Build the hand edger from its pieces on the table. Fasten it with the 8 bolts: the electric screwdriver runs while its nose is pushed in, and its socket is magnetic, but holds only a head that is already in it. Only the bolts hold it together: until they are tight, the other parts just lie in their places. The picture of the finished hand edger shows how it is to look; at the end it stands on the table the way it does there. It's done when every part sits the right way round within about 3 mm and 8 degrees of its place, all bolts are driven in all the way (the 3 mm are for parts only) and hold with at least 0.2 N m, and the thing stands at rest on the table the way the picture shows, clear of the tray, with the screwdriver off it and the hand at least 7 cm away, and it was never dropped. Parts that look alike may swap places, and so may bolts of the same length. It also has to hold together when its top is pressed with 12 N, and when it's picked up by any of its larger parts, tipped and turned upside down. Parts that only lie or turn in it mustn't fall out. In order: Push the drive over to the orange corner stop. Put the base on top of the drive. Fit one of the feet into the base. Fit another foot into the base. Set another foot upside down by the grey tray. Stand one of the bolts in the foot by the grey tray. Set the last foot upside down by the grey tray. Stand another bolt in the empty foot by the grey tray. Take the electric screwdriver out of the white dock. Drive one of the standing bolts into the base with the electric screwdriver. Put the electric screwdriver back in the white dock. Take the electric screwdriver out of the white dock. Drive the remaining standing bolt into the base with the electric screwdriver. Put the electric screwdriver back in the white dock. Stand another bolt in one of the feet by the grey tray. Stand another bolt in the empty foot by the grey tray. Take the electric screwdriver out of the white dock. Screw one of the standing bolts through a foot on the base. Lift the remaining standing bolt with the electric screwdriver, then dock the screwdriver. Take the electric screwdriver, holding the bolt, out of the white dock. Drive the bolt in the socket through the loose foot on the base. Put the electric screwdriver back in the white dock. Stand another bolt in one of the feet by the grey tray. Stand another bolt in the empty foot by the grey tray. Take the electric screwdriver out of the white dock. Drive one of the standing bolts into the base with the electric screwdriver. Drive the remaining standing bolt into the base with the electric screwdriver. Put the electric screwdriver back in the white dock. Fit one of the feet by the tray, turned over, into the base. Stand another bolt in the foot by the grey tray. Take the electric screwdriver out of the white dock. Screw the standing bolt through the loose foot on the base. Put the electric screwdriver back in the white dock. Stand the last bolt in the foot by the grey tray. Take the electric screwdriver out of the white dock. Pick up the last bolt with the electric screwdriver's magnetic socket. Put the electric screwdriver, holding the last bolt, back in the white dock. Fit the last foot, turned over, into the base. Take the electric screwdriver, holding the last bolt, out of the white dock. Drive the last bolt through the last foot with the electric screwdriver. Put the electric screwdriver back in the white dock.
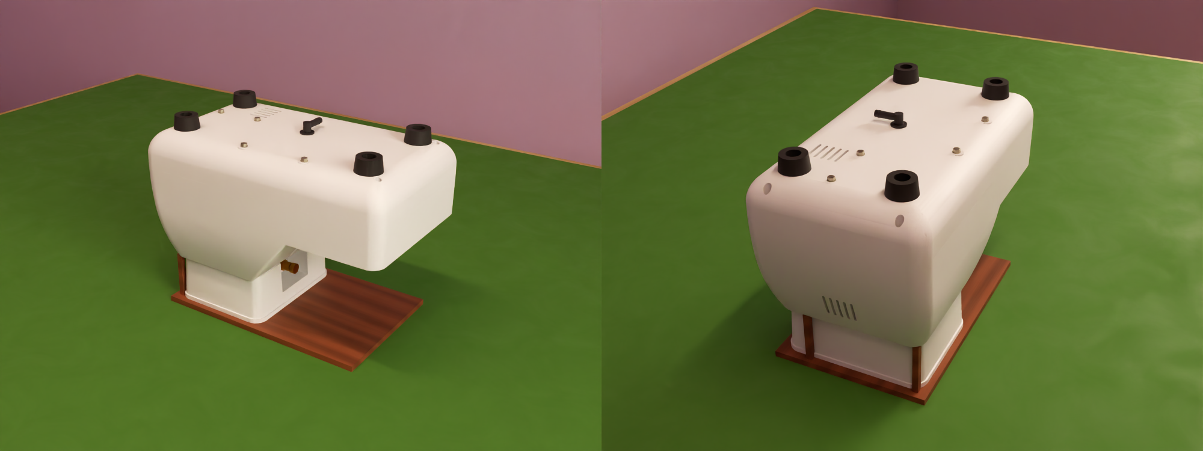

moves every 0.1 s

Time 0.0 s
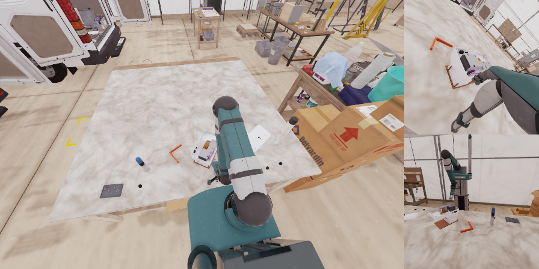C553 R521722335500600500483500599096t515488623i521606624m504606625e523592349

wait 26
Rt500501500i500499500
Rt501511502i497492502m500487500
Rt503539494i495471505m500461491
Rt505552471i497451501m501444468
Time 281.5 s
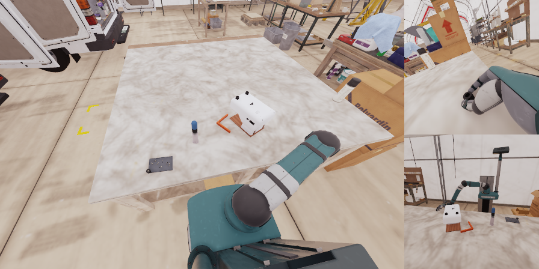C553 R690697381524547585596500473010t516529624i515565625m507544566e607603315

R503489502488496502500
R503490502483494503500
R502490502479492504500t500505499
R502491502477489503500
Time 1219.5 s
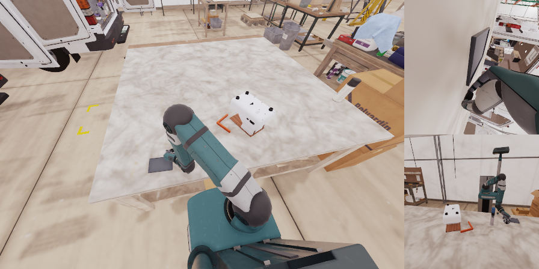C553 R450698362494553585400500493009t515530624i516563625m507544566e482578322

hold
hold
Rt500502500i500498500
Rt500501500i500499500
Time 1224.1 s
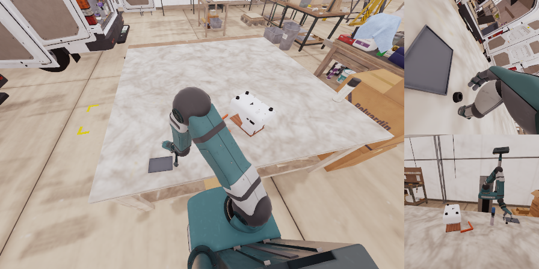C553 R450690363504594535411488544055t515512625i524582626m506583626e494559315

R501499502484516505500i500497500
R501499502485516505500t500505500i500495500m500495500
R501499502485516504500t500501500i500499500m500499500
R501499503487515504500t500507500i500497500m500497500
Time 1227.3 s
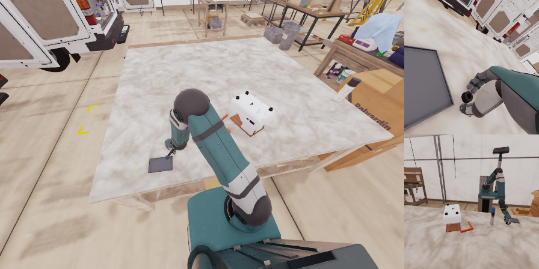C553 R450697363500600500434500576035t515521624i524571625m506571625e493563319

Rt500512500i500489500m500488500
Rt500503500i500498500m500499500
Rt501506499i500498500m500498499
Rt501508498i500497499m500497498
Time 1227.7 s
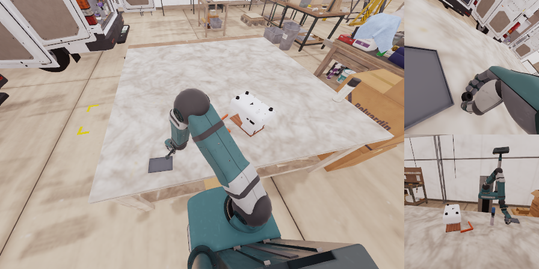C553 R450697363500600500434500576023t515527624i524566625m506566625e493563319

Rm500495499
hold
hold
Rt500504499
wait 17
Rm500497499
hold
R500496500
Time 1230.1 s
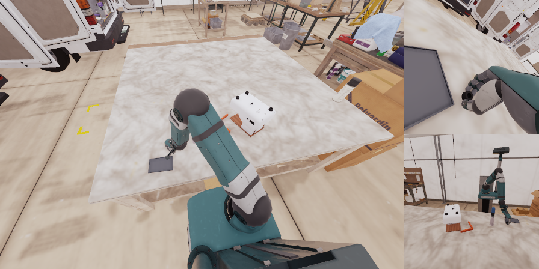C553 R450697363500600500435500576019t515530624i524564625m506563625e493563319

R499488500
R501480501
R508474501500501500500
R514468504500503500500
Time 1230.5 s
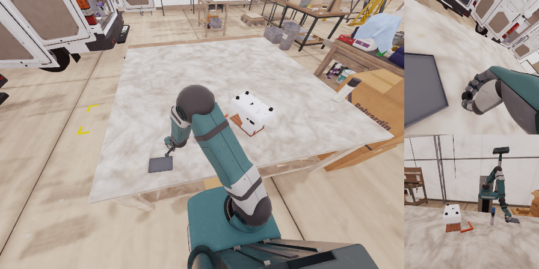C553 R451689363500600500435500576019t515530624i524564625m506563625e497557315

R518462507499504500500i499498500
R521458509499505500500
R524457509500505500500
R525456509500505500500t500505499
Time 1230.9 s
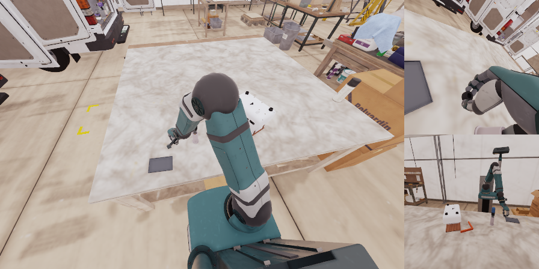C553 R459672366499600500441500580019t515530624i524564625m506563625e508545307

R524456509500506499500
R524457509499506499500
R524457510500506499500i500497499
R524455511500506500500
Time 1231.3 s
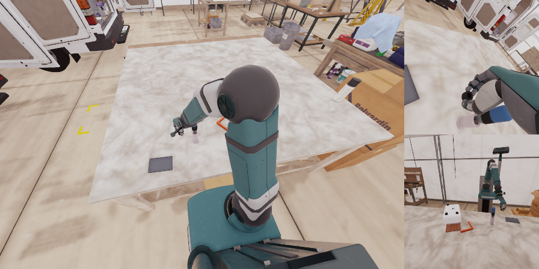C553 R470653370499600500448500585019t515530624i524564625m506563625e520537295

R524454511500506500500
R525454511500506499500
R526455510500506499500
R527456510500506499500
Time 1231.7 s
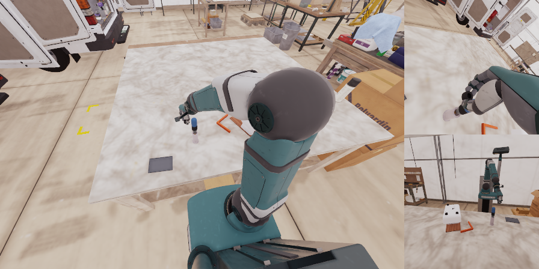C553 R480633374499600500456500590018t515530624i524563625m506563625e529532284

R528459509500506499500
R531465510500507500500
R538475511500509500500
R544487513500511500500
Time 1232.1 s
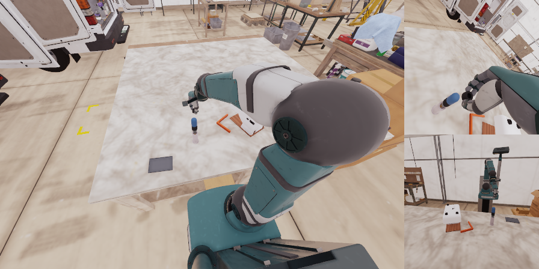C553 R493618378499600500466500594018t515530624i524563625m506563625e535531275

R548500514500512500500
R549509515500512499500
R550513515500512499500
R551513515500512499500
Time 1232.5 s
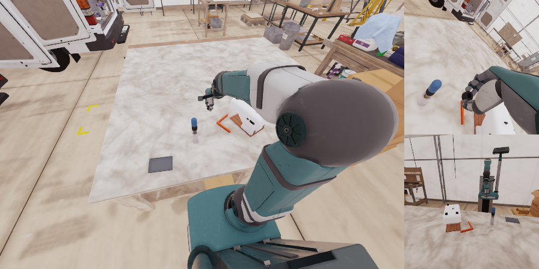C553 R512620383499600500483500599018t515530624i524563625m506563625e536531276

R552513515500512499500
R552514514500512499500
R551515513500511499500
R551515513500511499500
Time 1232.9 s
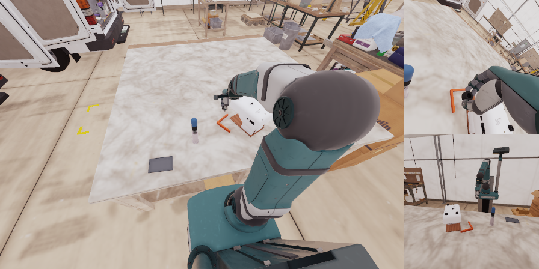C553 R533625389500600499500501600018t515530624i524563625m506563625e537532282

R551514513500511500500i499498500m500497499
R551513512501511500500
R552513510501511499500
R552513508500510499500i500498499
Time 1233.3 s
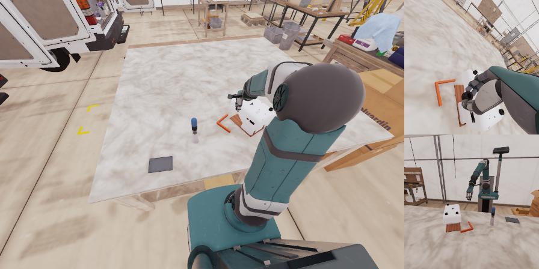C553 R554631394499600500517500599018t515530624i523564626m506563625e541533290

R550513508500510499500
R550513507501510500500
R553512506501510499500
R554511505500509499500
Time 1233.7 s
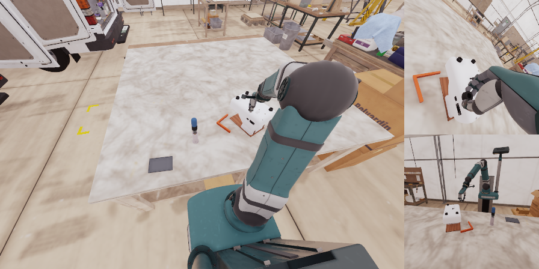C553 R575636397499600500531500595018t515530624i524564625m506563625e547536298

R550510505500509499500
R541510504500507500500
R527511502500505499500
R515510500
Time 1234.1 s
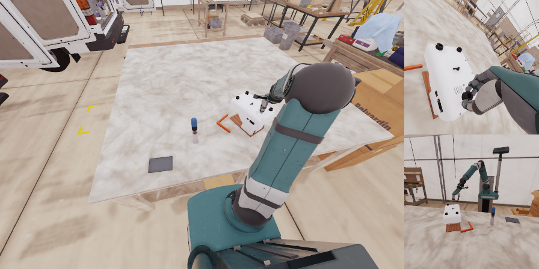C553 R591640399499600499541501591018t515530624i524564625m506563625e553540303

R507506499
hold
hold
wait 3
Rt501505499
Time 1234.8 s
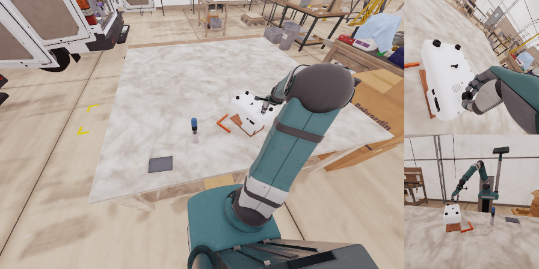C553 R593642399500600500542500591018t515530624i524564625m506563625e554540304

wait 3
Rt500505499
hold
hold
R500501500
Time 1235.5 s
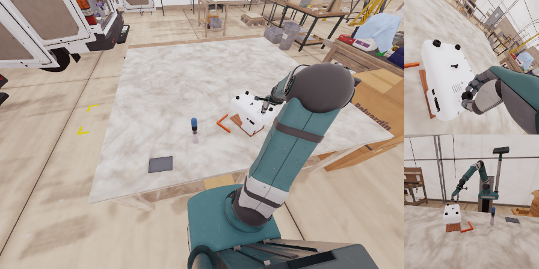C553 R593642399500600500542500591018t516530624i524564625m506563625e554540304

R499506499
R498512499
R498514499
R498513499500500500500
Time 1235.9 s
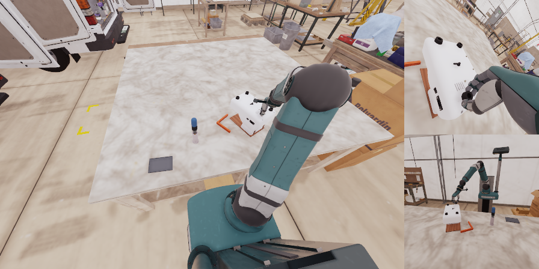C553 R592646398500600500541500591018t516530624i524564625m506563625e554541306

R498511499
R499507499
R500503499
hold
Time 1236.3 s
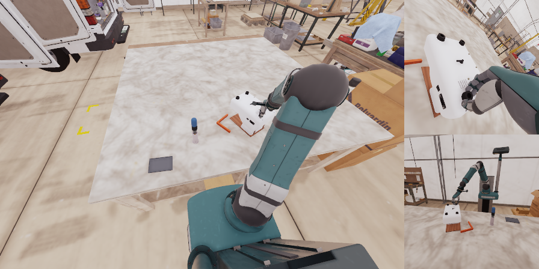C553 R592649398500600500541500591018t516530624i524564625m506563625e555542307

hold
Rt499505499
hold
Rt500502500i500499500m500499500
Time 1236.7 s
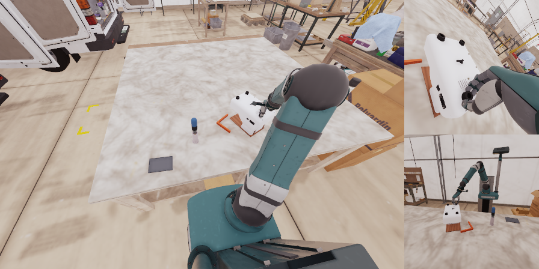C553 R592649398500600500541500591018t515530624i524564625m506563625e555542307

Rt501500500i500501500m500499500
Rt501498500i500502500m500502500
Ri500502500m500502500
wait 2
Rt500497500i500505500m500504500
hold
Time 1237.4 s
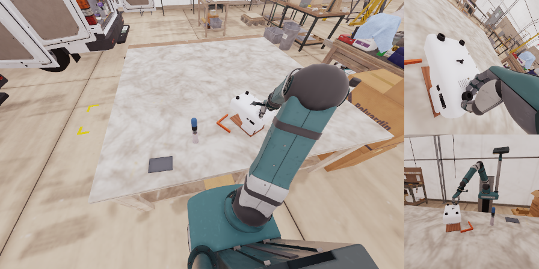C553 R592649398500600500541500591026t516526624i524568625m506567625e555542307

Ri500505500
Ri500503500
Rt500495500i500507500m500505500
Ri500507500m500505500
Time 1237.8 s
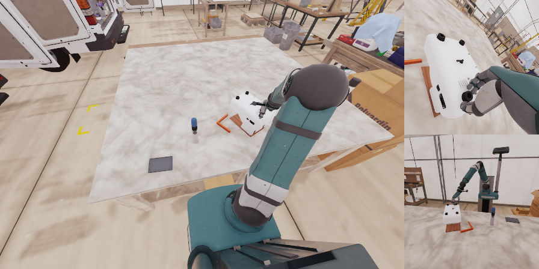C553 R592649398500600500541500591032t516524624i524572625m506570625e555542307

Rt500495500i500506500
Rm500502500
R500496499i500499500
R500488499i500497500
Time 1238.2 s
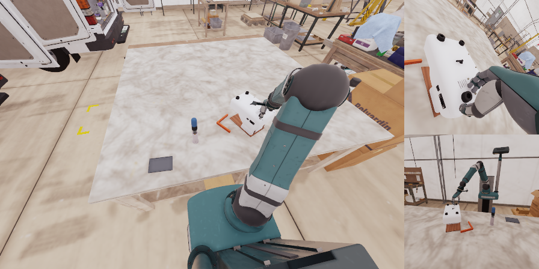C553 R592649398500600500541500591041t516520624i524578625m506574625e555542307

R500482498
R499482496
R499488496
R500495498
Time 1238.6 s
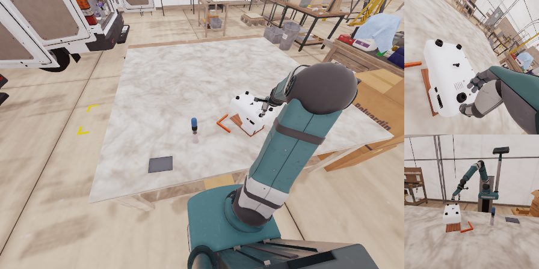C553 R592642396500600500542500591040t516520624i524575625m506574625e553539303

hold
R500499500
hold
hold
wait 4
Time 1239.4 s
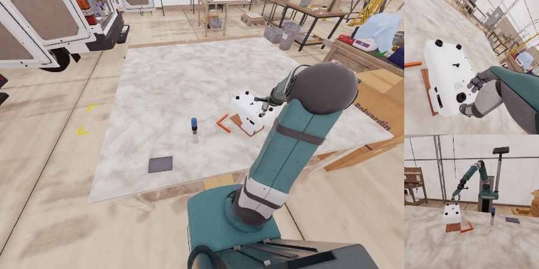C553 R592641396500600500542500591040t516520624i524575625m506574625e553539302

hold
hold
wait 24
Rt500498500i500501500m500502500
R493500501500499500500
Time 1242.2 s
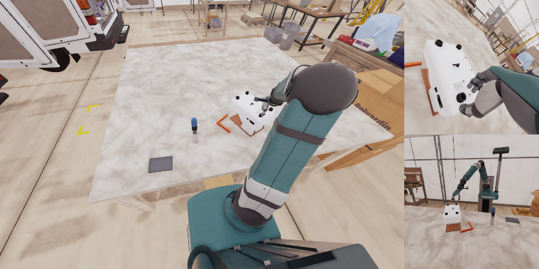C553 R592641396500600500542500591040t516519624i524575625m506574625e553539302

R483499502500497500500t500497500i500503500m500503500
R470497503500494500500t500496500i500503500m500503500
R459497504500492500500
R453497505499490500500t500495500i500504500m500505500
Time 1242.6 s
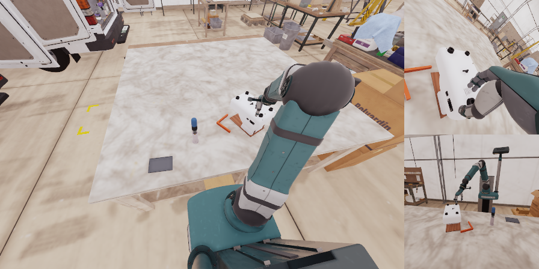C553 R580640397500600500534500594048t515515624i524578625m506578625e549538301

R451497507499490500500t500498500i500502500m500502500
R449497505499490501500t500495500i500506500m500505500
R448497502500490501500t500498500i500502500m500502500
R447497500500489500500t500495500i500505500m500505500
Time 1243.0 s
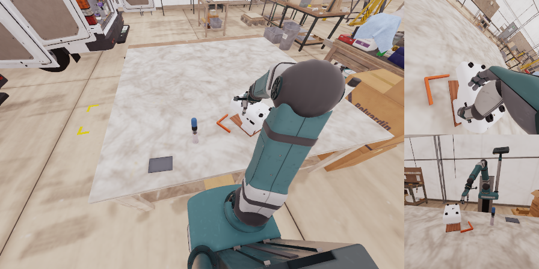C553 R559639399500600499519501598057t515511624i524583625m506583625e543536299

R447498499500489500500t500498500i500501500m500502500
R447499496499489501500t500495500i500504500m500504500
R448499494499490501500t500498500i500501500m500501500
R448499492500490501500t500496500i500504500m500504500
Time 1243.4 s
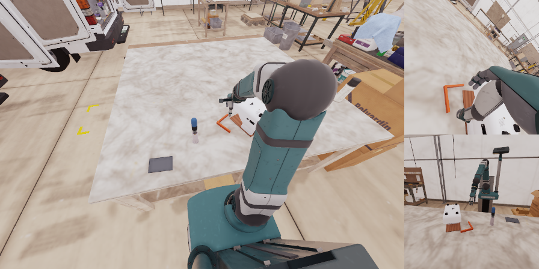C553 R540638398500600498505502600063t515508624i524586625m507586625e538535297

R447500492500489501500t500499500i500502500m500502500
R448499490499489500500t500498500i500503500m500503500
R449497488499489500500
R450496484499489500500
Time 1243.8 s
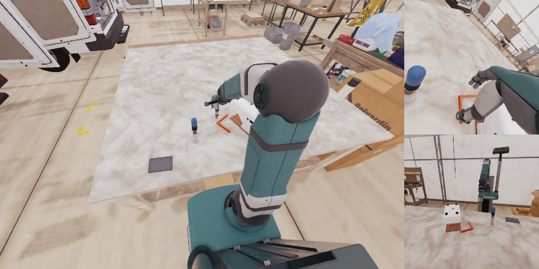C553 R517638393501600498486503599069t515505624i524589625m507589625e534535295

R451495480499489501500
R453495479500489501500
R455496480500490501500
R462498483499491500500
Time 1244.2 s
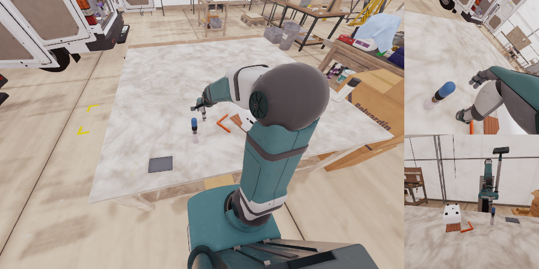C553 R498636385501600498470503595069t515505624i524589625m507589625e530534290

R472498488499494500500
R483498493500497501500
R492499497
hold
